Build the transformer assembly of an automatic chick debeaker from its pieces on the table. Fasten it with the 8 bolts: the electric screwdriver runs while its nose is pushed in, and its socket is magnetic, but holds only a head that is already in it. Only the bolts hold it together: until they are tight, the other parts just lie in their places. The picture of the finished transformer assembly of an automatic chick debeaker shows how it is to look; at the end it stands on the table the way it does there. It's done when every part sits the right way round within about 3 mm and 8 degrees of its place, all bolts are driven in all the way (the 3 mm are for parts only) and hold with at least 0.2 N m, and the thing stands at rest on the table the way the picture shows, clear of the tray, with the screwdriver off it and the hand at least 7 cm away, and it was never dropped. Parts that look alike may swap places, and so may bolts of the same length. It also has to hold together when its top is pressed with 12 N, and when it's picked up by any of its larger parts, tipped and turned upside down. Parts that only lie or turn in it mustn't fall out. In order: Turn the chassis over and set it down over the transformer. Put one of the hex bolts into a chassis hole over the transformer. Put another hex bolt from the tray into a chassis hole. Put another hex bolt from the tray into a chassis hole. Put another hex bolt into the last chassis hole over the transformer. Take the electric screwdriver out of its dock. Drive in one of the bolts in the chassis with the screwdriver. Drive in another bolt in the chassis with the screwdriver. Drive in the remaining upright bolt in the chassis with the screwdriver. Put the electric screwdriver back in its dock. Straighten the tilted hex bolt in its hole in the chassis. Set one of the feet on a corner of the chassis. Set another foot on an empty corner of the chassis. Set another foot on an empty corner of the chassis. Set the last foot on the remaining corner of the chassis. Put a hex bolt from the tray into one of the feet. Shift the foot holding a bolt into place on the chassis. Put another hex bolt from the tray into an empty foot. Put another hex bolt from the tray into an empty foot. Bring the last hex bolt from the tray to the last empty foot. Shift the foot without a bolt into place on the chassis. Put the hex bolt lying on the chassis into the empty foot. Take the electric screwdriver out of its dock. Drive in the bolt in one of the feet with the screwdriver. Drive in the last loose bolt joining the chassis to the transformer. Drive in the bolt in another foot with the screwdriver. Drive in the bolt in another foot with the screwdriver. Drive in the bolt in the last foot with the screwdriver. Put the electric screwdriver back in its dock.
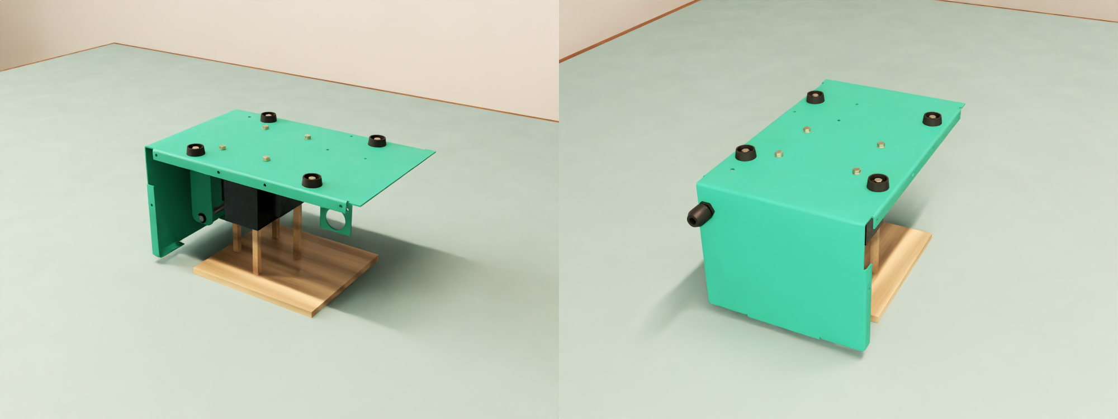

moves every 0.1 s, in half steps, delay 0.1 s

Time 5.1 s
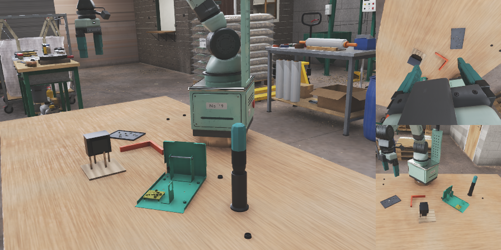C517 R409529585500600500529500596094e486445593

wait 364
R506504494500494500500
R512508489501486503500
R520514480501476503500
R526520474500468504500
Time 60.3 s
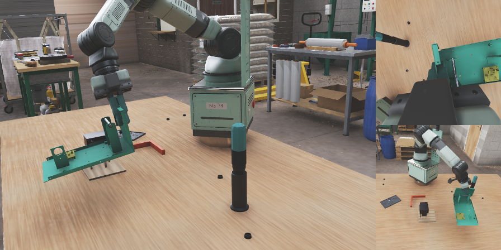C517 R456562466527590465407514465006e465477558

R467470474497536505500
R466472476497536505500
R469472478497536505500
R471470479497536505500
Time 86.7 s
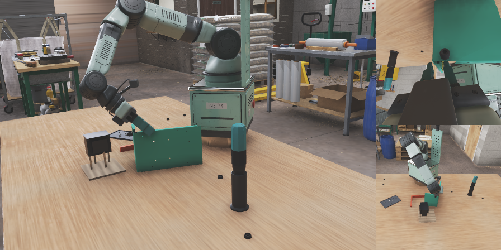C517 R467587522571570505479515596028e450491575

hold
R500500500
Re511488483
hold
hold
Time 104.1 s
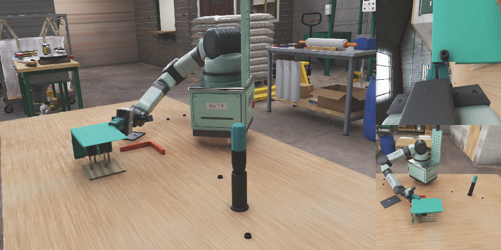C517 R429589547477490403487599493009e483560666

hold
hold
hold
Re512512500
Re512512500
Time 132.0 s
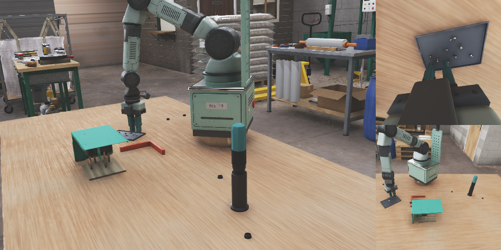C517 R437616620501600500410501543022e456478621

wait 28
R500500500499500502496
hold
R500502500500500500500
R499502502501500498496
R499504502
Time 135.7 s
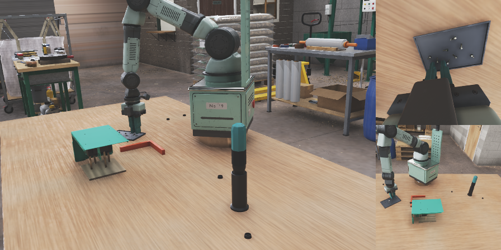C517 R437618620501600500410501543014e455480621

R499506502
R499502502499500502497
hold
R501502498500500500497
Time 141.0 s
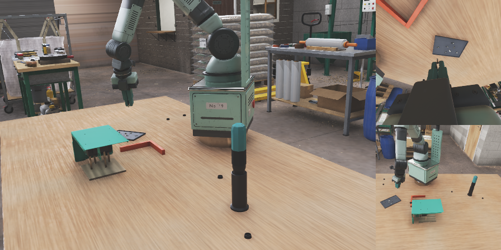C517 R436580601503595530400502505006e474454595

R495476452522472499500
R495482452521472501500
R495486452522472502500
R495490452523472505500
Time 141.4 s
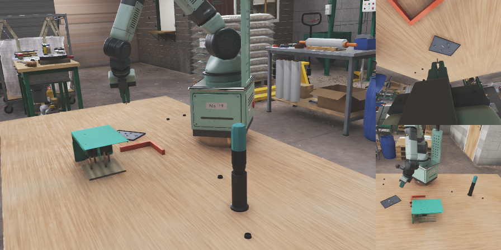C517 R435574590495589546401503484006e476453583

R493492451523472505500
R491492450520472506500
R491492450519470507500
R493494448521470508500
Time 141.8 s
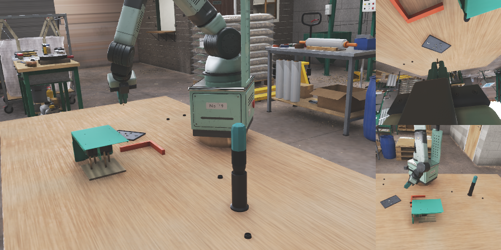C517 R433572578479579558408504461006e478456568

R494496446522472509500
R493498448520472510500
R491498450519472512500
R492498445518470513500
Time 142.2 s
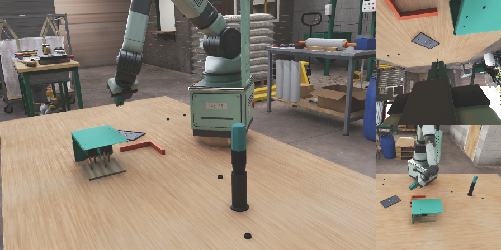C517 R432571567460567563418505443006e481460557

R492496445516472515500
R492494445516472515500
R490494444516470515500
R491494443515470517500
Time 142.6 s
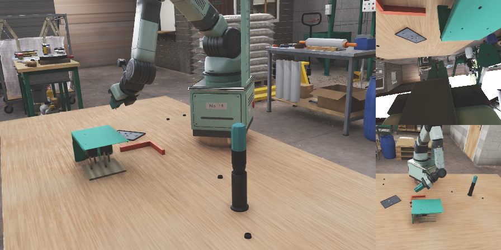C517 R430570554440553560432506427006e484465546

R493494444514472518500
R493496444513472517500
R494504442512472519500
R494518446510474518500
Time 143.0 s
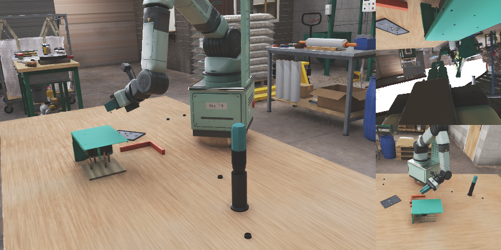C517 R428569543424540551446506416006e487470539

R494540456508478514500
R496552469505484510500
R498548485503492507500
R500540496
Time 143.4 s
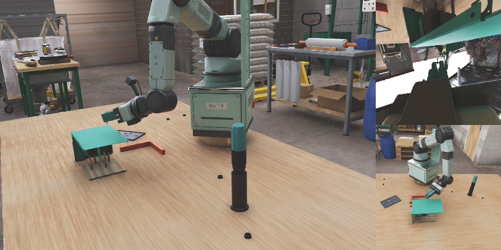C517 R427577534413528540460506409006e489481529

R500530500
R500520500
hold
hold
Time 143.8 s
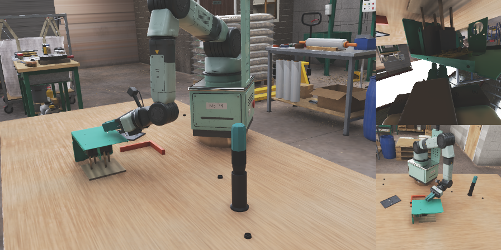C517 R427584533412527539461506408006e487488526

hold
hold
Re491498506
hold
R500500500
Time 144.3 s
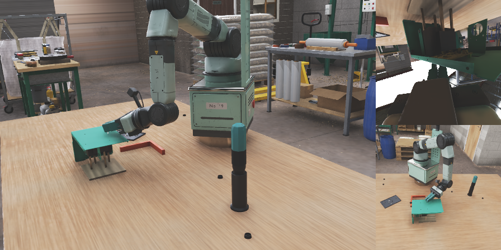C517 R427584533412527539461506408006e486488527

R501500498500498500500
hold
hold
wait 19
R500504500
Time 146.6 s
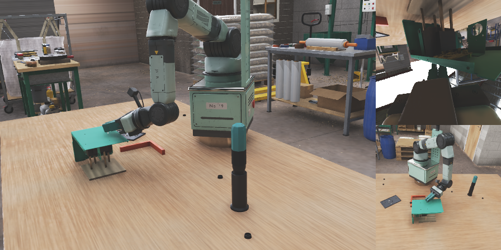C517 R427584533412527538462506408006e486488527

R500506500502500501500
R500508500503500502500
R500506500
R500506500
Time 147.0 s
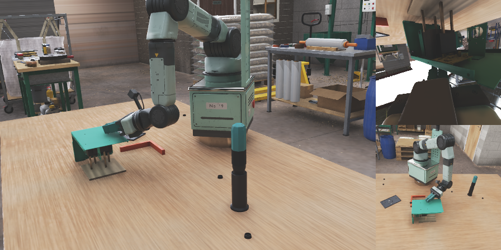C517 R427585533412526539462507408006e486490526

hold
R500502500
R500502500
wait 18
R500502500498500499509
hold
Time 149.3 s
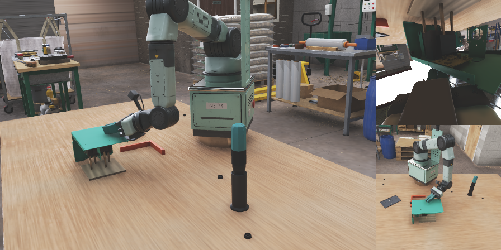C517 R427585533412526539462507408006e486491525

R500500500500500500500
R500500500500500500509
R500500500500500500515
R500500500500500500505
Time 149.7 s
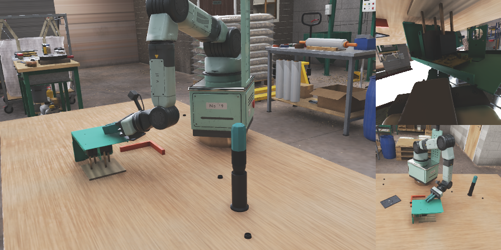C517 R427585533412526539462507408013e486491525

R500500500500500500497
R500500500500500500497
hold
R500498500
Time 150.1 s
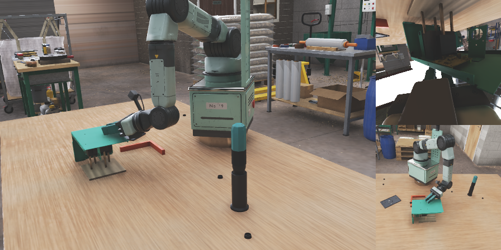C517 R427585533411526539462507408017e486491525

R500494500500500500508
R500494500
hold
hold
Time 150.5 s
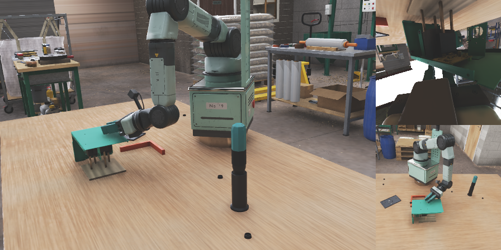C517 R427585533411526539462507408022e487490526

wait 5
Re515500491
hold
hold
hold
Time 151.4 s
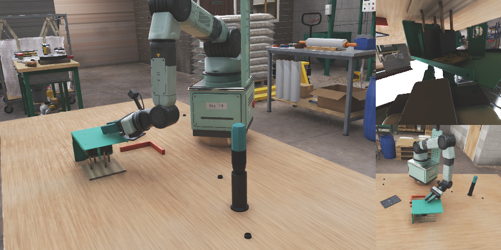C517 R427585533411526539462507408022e488490524

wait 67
R500494500
R500484500
R501470503
R500454504
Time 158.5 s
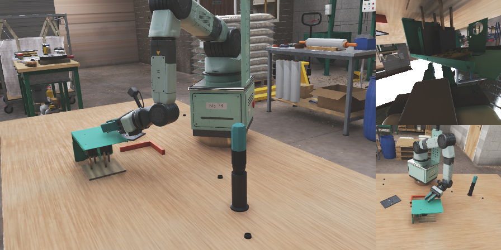C517 R427581533411526539462507408022e489486526

R498444518499504494500
R498444541493512484500
R497458562489518479500
R496484573487520475500
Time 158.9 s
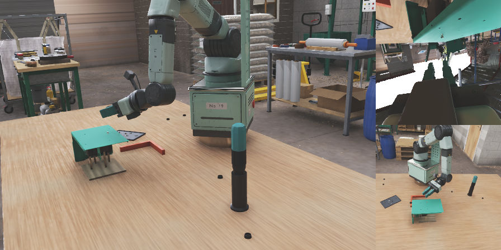C517 R427571539416533543457507410022e490475533

R498500579484522473500
R500508575483522475500
R500508575484522476500
R499506577483522475500
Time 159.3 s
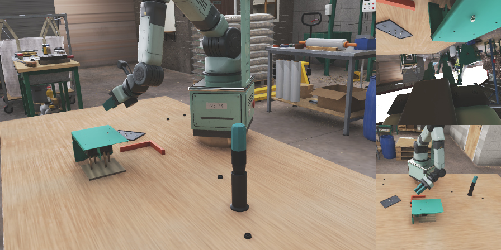C517 R426571558434556550443506418022e484462550

R498506579480522476500
R498506574479522477500
R499504573478522479500
R499506573478522479500
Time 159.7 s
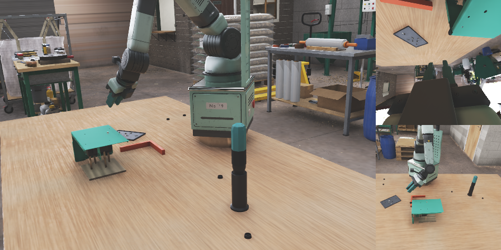C517 R426572575454574549431505428022e481455566

R500508575478522479500
R498510574477522481500
R497514572476522482500
R498518570475520484500
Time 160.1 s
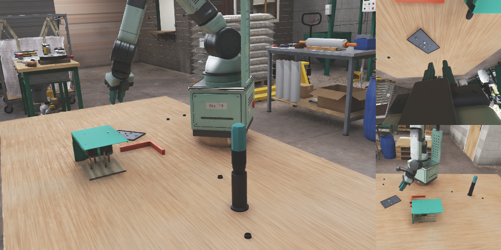C517 R426574589471586543421504438022e479452577

R497524572474520486500
R496532571474522486500
R497544572472522485500
R497554569472520487500
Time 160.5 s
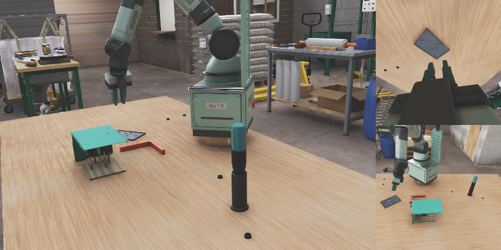C517 R425580604487595528413503451022e474453595

R496564566473520490500
R496574563473520490500
R496582559476518492500
R498586544482514495500
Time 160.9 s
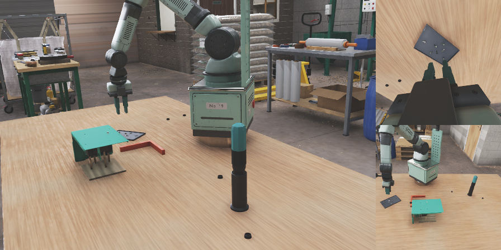C517 R424597620499600507406501466022e465468623

R499584532485510498500
R498570515491506499500
R498552506
R499536502
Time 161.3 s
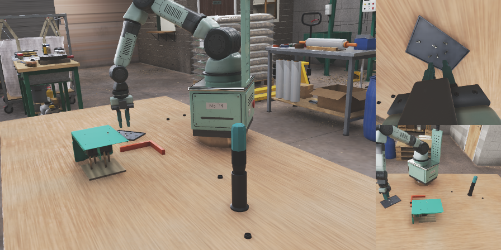C517 R424612624501600499404501471022e460479632

R500522500
hold
R500502500
hold
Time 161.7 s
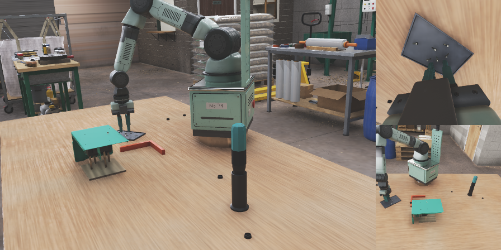C517 R424616624501600500404500471022e457484632

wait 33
R500500500500500500496
hold
R500502500
R500504500500500500496
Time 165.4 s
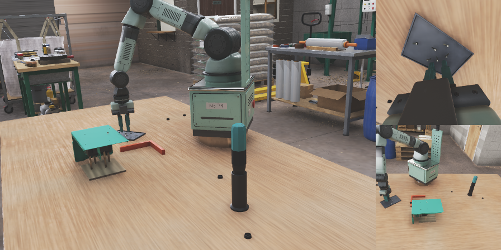C517 R424616624501600500404500471018e457484632

R500504500
R500508500
R500510500
R500510500
